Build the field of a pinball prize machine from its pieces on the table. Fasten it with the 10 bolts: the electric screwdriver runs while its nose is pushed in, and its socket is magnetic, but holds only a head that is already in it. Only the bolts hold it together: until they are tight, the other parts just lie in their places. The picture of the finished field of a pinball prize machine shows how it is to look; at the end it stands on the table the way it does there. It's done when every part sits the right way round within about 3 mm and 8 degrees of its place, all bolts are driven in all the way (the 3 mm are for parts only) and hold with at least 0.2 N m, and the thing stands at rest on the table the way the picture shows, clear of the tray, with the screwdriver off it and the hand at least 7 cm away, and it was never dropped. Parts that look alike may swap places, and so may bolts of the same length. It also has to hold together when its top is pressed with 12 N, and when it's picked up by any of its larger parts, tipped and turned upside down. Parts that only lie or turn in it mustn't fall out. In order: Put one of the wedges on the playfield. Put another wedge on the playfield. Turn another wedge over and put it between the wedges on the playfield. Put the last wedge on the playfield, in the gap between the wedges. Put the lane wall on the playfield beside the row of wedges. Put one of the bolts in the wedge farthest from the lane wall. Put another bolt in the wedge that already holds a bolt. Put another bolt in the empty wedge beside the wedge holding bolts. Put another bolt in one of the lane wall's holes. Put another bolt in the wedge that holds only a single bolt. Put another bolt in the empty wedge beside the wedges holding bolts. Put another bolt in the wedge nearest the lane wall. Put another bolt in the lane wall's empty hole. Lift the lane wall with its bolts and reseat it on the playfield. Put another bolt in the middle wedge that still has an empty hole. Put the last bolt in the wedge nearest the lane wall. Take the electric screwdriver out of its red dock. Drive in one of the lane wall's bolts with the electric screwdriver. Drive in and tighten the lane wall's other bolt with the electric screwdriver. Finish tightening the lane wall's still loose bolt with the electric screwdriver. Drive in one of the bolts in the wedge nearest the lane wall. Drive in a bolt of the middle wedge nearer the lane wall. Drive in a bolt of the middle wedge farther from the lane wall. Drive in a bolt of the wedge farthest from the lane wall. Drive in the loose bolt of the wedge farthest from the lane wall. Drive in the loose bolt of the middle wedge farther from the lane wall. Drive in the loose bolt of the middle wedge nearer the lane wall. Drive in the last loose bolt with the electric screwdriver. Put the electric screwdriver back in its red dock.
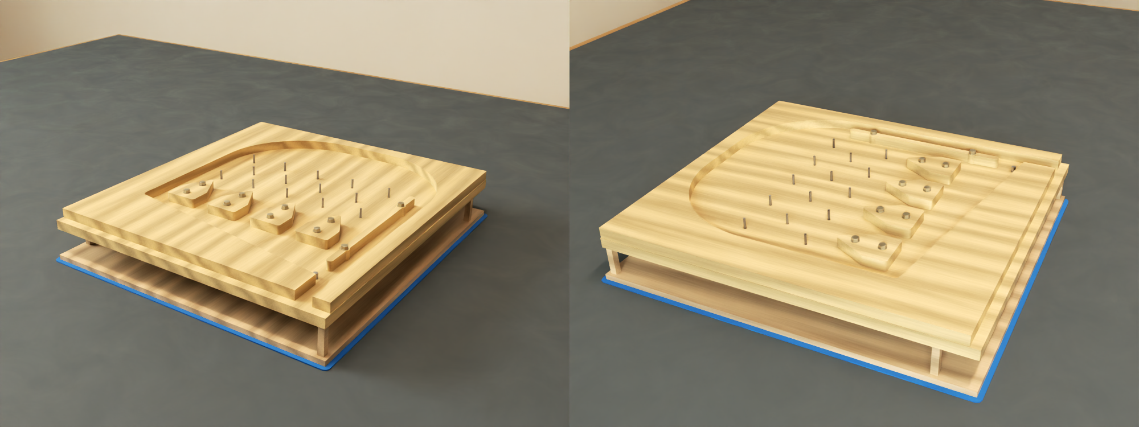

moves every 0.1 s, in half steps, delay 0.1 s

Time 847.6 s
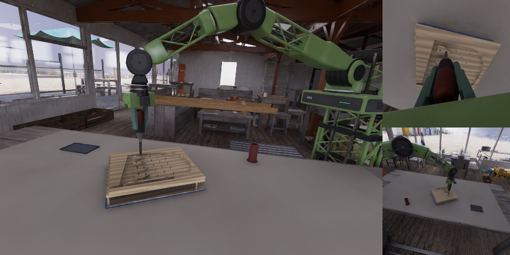C516 R454557425501600499568500574032e551441459

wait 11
R500500500
R500502500
R500502500
R500502500
R500502500
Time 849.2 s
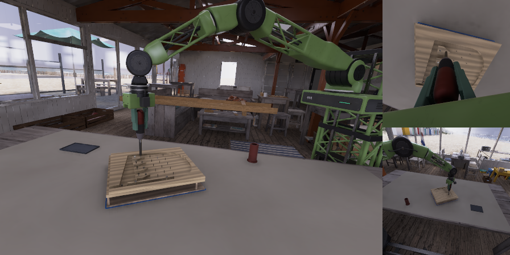C516 R453557425501600499568500574032e551441459

R500504500
R500508500
R500510500
R500512500
R499512502
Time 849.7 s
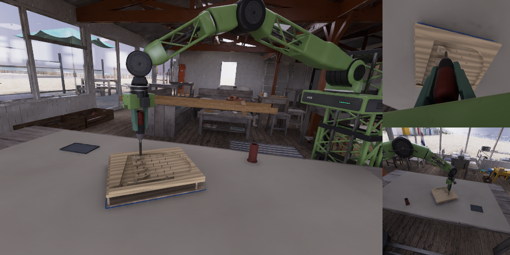C516 R454558425501600499568500574032e551442459

R500512500
hold
hold
hold
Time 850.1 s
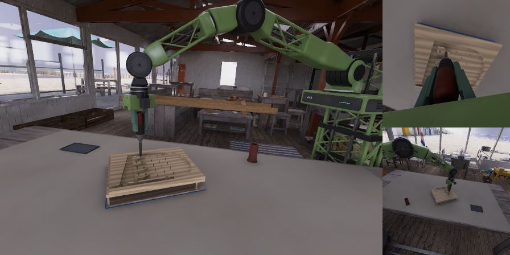C516 R453559425501600499568500574032e551443459

hold
hold
R500508500
hold
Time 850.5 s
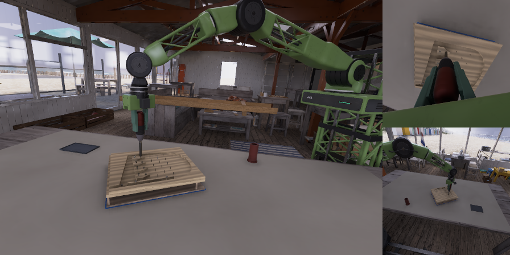C516 R453559425501600499568500574032e551443459

hold
R500508500
hold
R500510500
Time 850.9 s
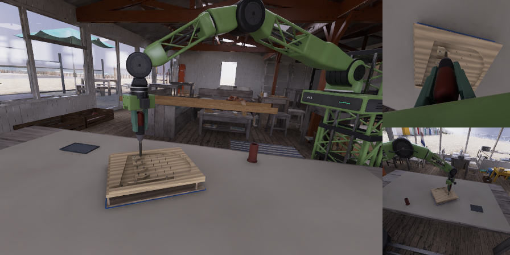C516 R453559425501600499568500574032e551443459

hold
hold
hold
hold
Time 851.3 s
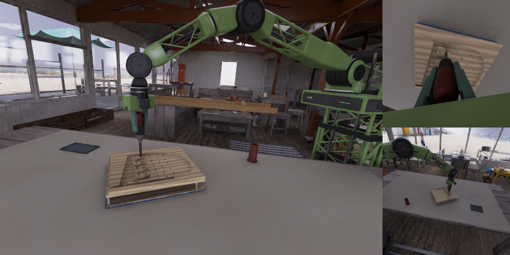C516 R453559425501600499568500574032e550443459

hold
hold
R502508501
hold
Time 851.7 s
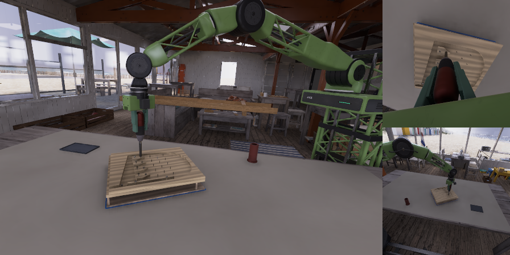C516 R453559425501600499568500574032e550443459

R500508500
hold
hold
hold
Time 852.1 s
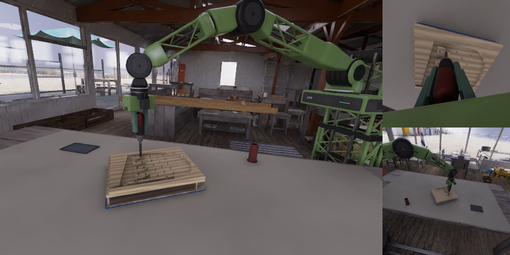C516 R453559425501600499568500574032e550443459

hold
R500508500
hold
R500508500
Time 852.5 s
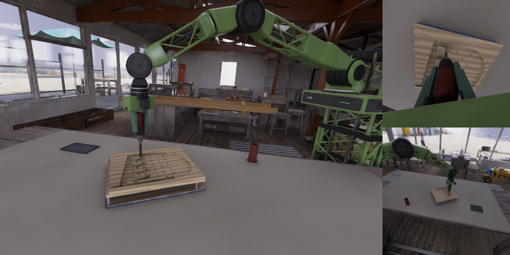C516 R453560425501600499568500574032e550443459

hold
hold
R500508500
hold
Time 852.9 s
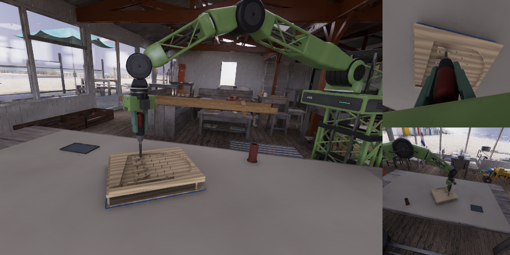C516 R453560425501600499568500574032e550443459

R500508500
hold
R502508501
hold
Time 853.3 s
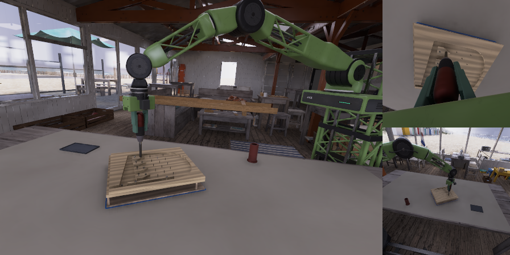C516 R453560425501600499568500574032e550444459

R500508500
hold
hold
hold
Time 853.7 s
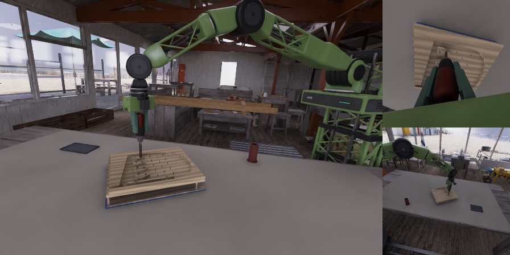C516 R453560425501600499567500574032e550444459

hold
hold
hold
hold
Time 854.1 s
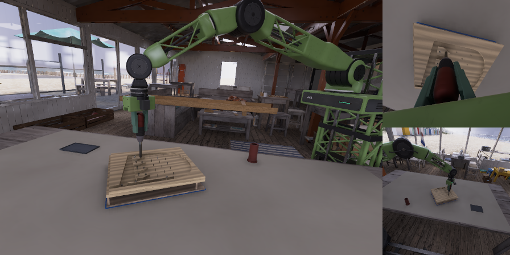C516 R453560425501600499568500574032e550444459

hold
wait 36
R500504500
R500498500
R500492500
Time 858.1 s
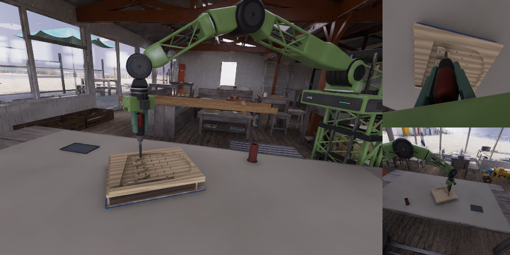C516 R453560425501600499568500574032e550443459

R502488501
R500484500
R500480500
R496488500
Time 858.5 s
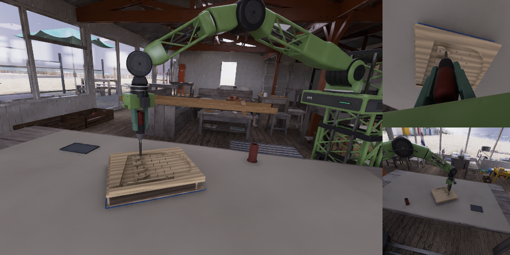C516 R453557425500600499568501574032e551442460

R487492501
R482494502
R482498502
R487500501
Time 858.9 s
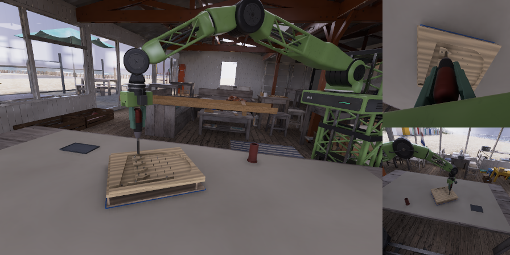C516 R451556426501600499568500574032e550443460

hold
hold
R500498500
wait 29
R499498497
R497500493
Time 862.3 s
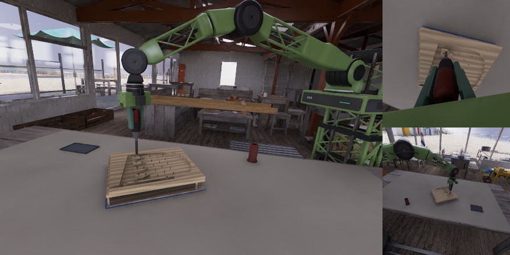C516 R449556426501600499568500574032e549446460

R495500492
R495500492
R495500492
R497500491
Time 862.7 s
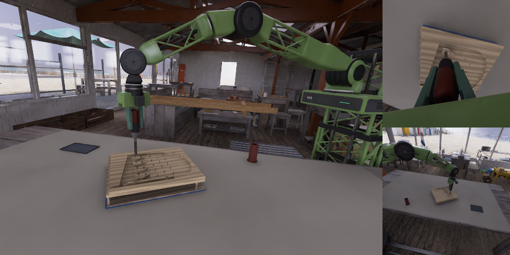C516 R449556424501600499568500574032e549448459

hold
hold
hold
hold
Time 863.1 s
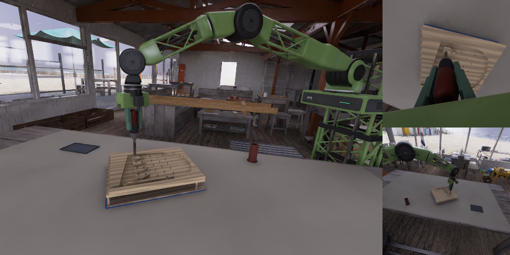C516 R448557423501600499568500574032e549449459

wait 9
R500500500
R500502500
R500502500
R500502500
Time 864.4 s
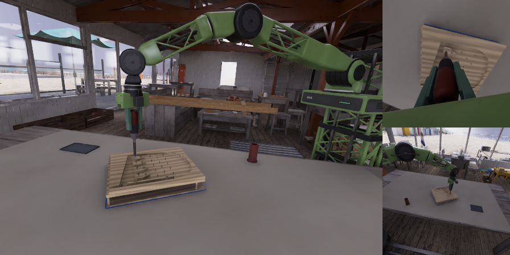C516 R448557423501600499568500574032e549449459

R500504500
R500506500
R500508500
R500512500
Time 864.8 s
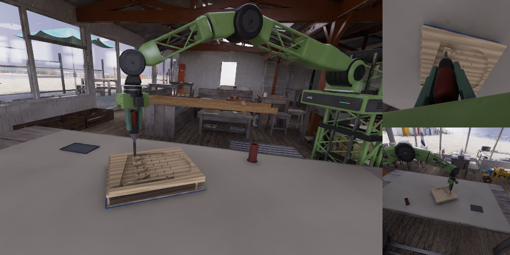C516 R448557423501600499568500574032e549450459

R500512500
R500512500
R502512501
hold
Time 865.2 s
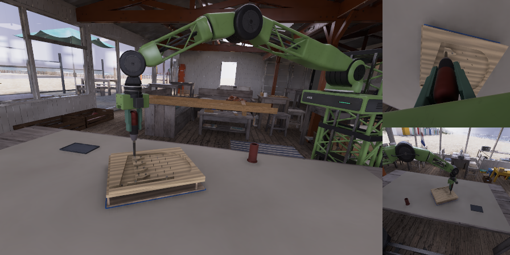C516 R448558423500600499568501574032e549450459

hold
hold
R500508500
hold
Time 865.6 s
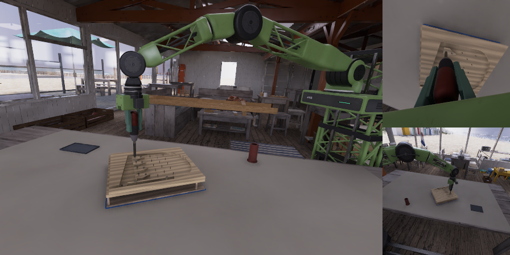C516 R448559423500600499568500574032e549450459

R500510500
hold
hold
hold
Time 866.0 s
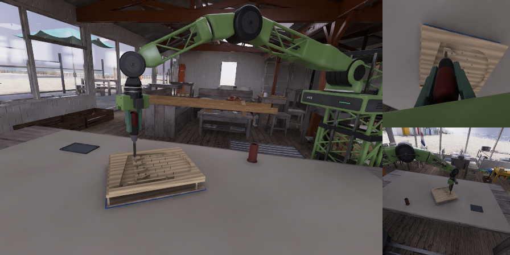C516 R448559423500600499568500574032e549451459

hold
hold
R500510500
hold
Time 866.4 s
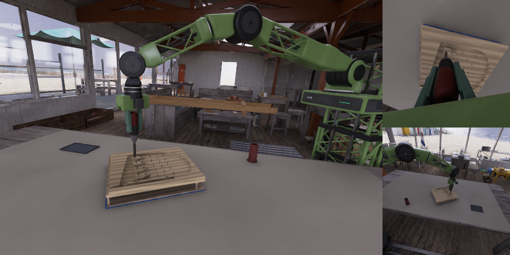C516 R448559423500600499568500574032e549451459

hold
hold
hold
hold
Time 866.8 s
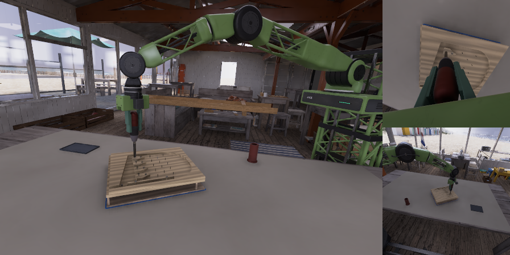C516 R448559423501600499568500574032e549451459

hold
R500510500
hold
hold
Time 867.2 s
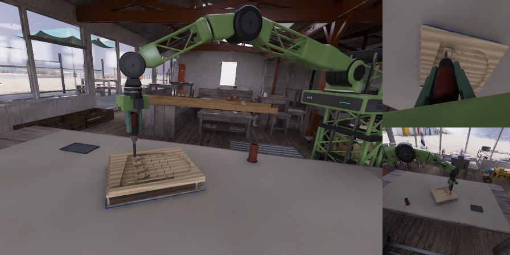C516 R448559423501600499568500574032e549451459

hold
hold
hold
R500510500
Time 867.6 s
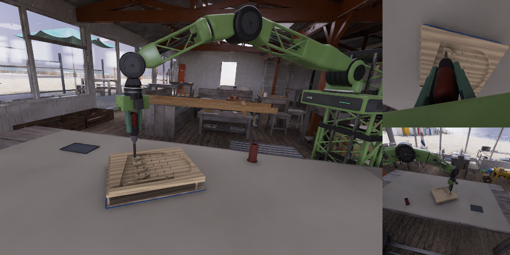C516 R448559423501600499568500574032e549451459

hold
hold
hold
hold
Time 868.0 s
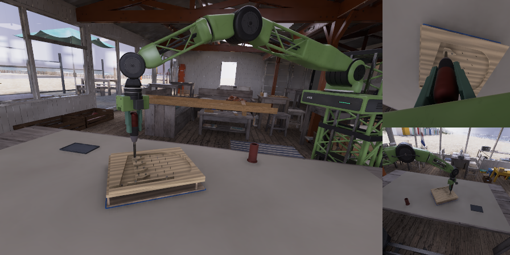C516 R448560423501600499568500574032e549451459

hold
hold
R500510500
hold
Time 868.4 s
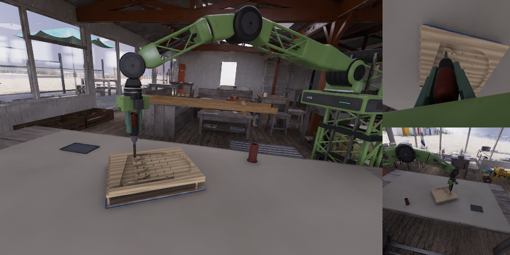C516 R448560423501600499568500574032e549451459

hold
hold
hold
hold
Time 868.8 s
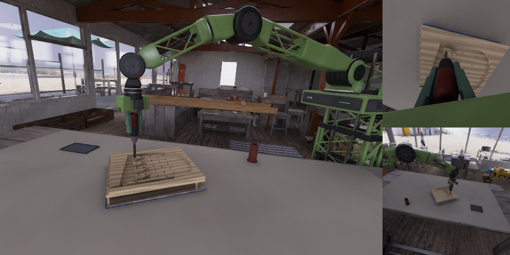C516 R448560423501600499568500574032e549451459

R500510500
hold
hold
hold
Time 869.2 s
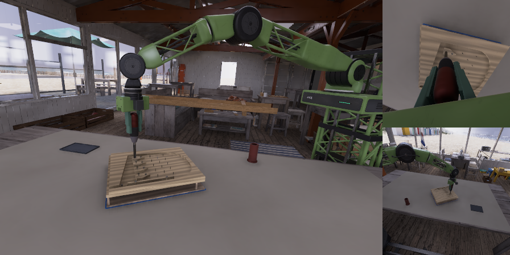C516 R448560423501600499568500574032e549452458

hold
hold
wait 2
R500506500
R500500500
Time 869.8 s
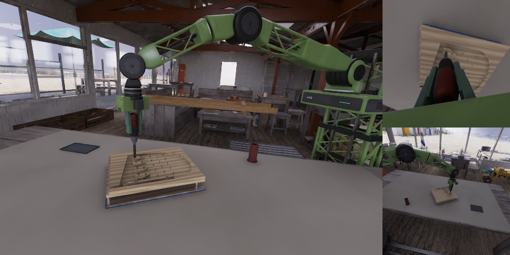C516 R448560423501600499568500574032e549452459

R500494500
R500490500
R500486500
R500482500
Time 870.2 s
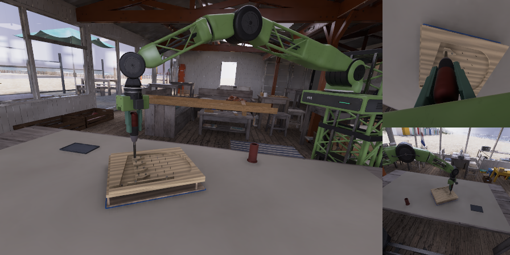C516 R448559423501600499568500574032e549451459

R503484495
R506488487
R508490477
R512494467
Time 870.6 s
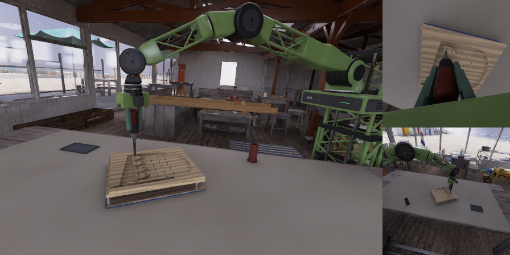C516 R449556422501600499568500574032e550449458

R513500465
R511502472
R506502483
hold
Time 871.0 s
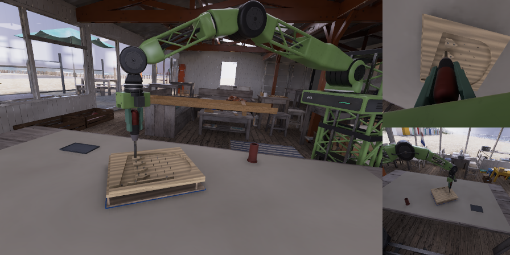C516 R451556415500600499568500574032e551448454

hold
hold
R500498500
hold
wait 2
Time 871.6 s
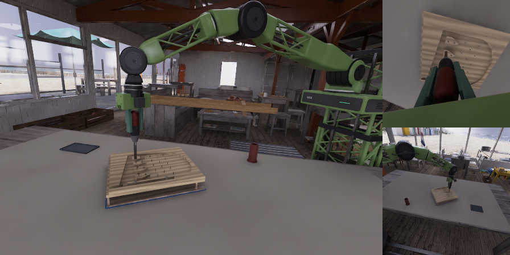C516 R451556414501600499568500574032e551449453

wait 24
R501498498
R502498497
R503498495
R504500493
R504500491
R504500491
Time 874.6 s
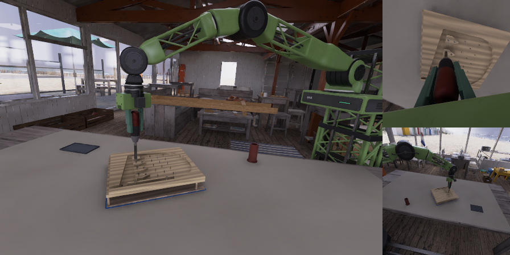C516 R452556413501600499568500574032e551449453

R503500492
hold
hold
hold
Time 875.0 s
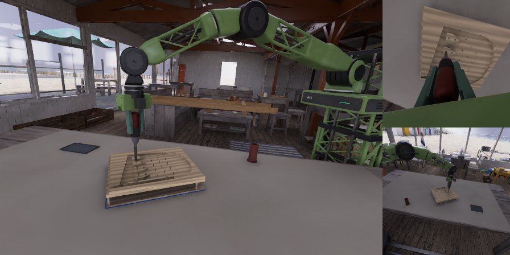C516 R452557412501600499568500574032e552449452

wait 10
R502500501
R502502501
R500502500
R500504500
R500504500
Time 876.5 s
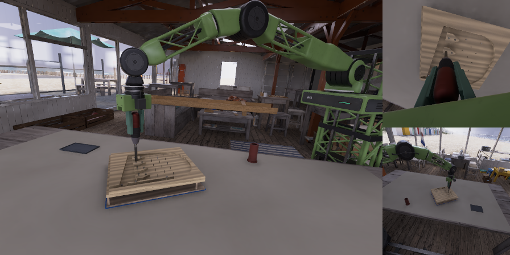C516 R453557412500600499568501574032e552449452

R500506500
R500510500
R500512500
R500514500
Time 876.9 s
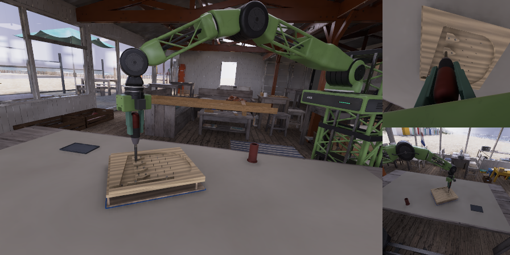C516 R452558412500600499568501574032e552449452

R500514500
hold
R500508500
hold
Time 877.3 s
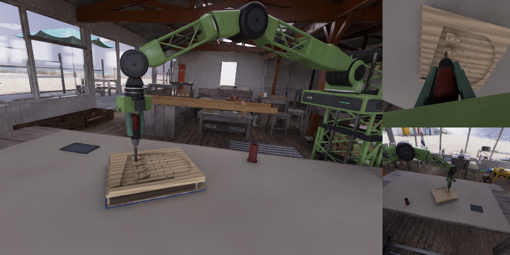C516 R452559412500600499568501574032e551450452

R500510500
hold
hold
hold
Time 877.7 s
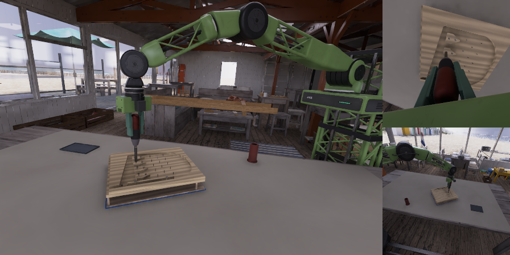C516 R452559412500600499568500574032e551450452

R500510500
hold
hold
hold
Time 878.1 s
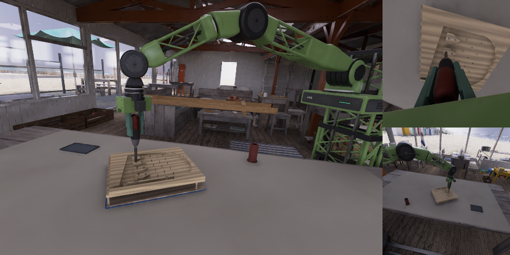C516 R452559412500600499568500574032e551451452

hold
hold
R500510500
hold
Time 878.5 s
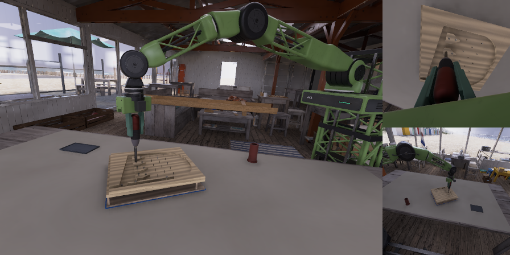C516 R452559412500600499568500574032e551451451

hold
hold
hold
hold
